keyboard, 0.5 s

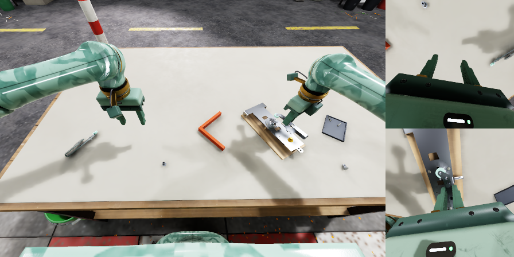R 355 444 353, 0 100 0, 85 0 53, 13. L -199 400 316, 0 100 -1, -100 0 1, 56. Base. Camera 524, 0 82 58, 100 0 0

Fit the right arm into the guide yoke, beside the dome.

R> d1 f4 x13
